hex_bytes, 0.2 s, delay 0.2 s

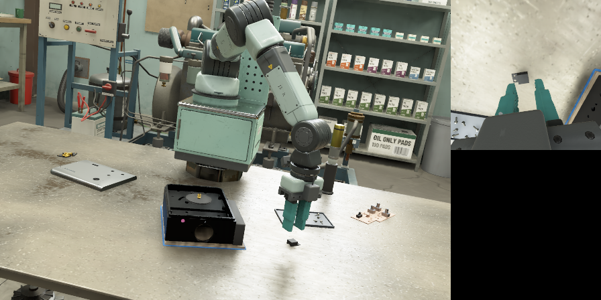R 228 447 1069, 0 100 0, -85 0 -52, 28. Camera 501, 4 26 97, 99 -14 0

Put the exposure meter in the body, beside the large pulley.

80480180D800800800B40
